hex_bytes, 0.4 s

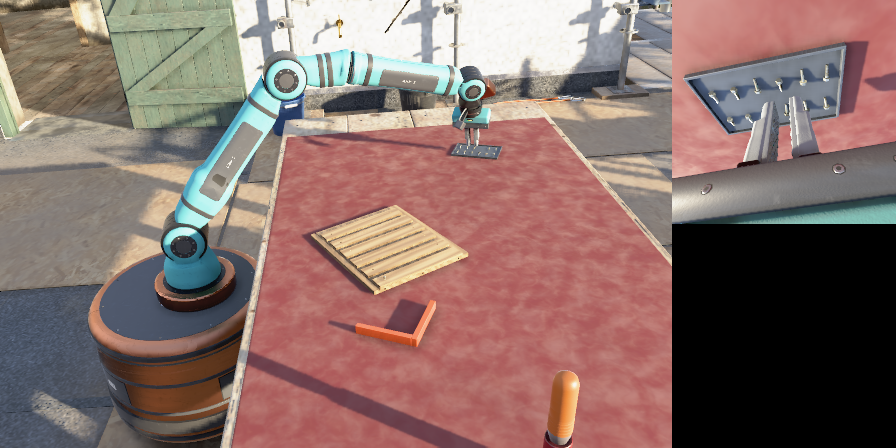R 377 791 1866, 12 95 29, -93 1 36, 12. Base. Camera 832, -4 49 87, 100 8 0

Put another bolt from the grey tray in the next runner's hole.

86D8038387E6473803DBF800800800
